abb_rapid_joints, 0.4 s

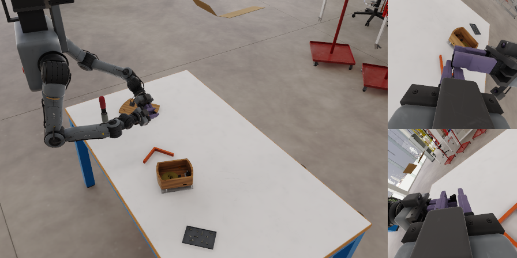R joints -17 0 7 111 -33 -16 35, 501 -160 1012, 87 42 -26, 25 -83 -50, 28. L joints 32 14 -55 82 -38 -13 49, 495 -140 986, 24 -83 -50, -87 -42 27, 9. Torso joints 569. Base. Camera 42 -1757 2277, 31 70 -64, 92 -38 3
T_ROB_R: MoveAbsJ [-17.5,0.2,6.5,110.6,-32.7,-16.4,35.2], vmax, fine, tool0;
T_ROB_R: g_MoveTo 27.9;
T_ROB_L: MoveAbsJ [31.9,14.4,-54.6,82.3,-37.7,-13.3,49.3], vmax, fine, tool0;
T_ROB_L: g_MoveTo 8.5;
Set_torso [568.8];
Set_base [0.0,0.0,0.0];

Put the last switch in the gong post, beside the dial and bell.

T_ROB_R: g_MoveTo 11.9;
T_ROB_L: g_MoveTo 5.5;
